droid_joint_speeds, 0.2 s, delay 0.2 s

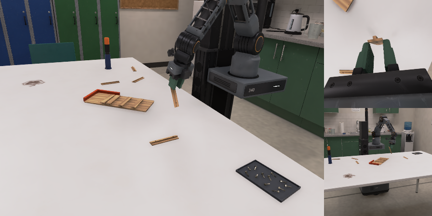R joints 72 32 103 -24 50 113, 142 -453 141, -30 -6 -95, -19 98 -1, 22. Torso joints 480. Base. Camera 991 -933 469, -82 41 -41, 43 90 3

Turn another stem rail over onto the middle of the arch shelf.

[0.71, 0.33, -0.48, 1.15, 0.05, -0.76, 0.80, 0.000, 0.000, 0.000, 0.00]
